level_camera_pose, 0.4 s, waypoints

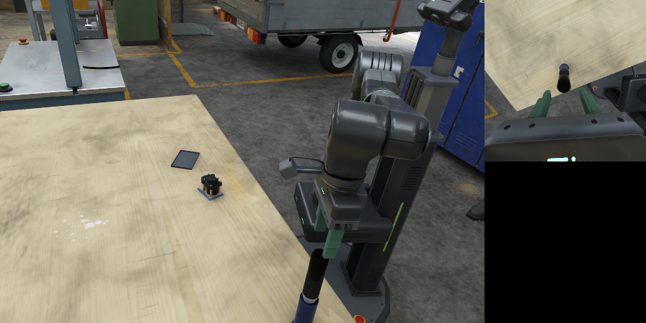R 178 453 466, 0 100 1, -5 -1 100, 56. Base. Camera 1488, 3 54 84, 100 -6 0
R544613366500600501495499600056 B500500500

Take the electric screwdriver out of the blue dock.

R545629365
